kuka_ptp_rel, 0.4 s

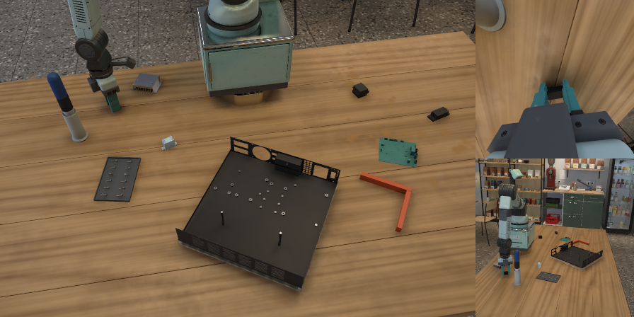R joints 84 56 -3 118 21 7 -40, 26 -425 14, 0 1 -100, -92 -40 -1, 30. Camera 1050 -164 892, -64 8 -76, 15 99 -2

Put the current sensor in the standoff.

PTP_REL {A1 -2.38, A2 -4.37, A3 -0.92, A4 1.89, A5 -1.97, A6 2.55, A7 -0.96}
GRIP(23.5)
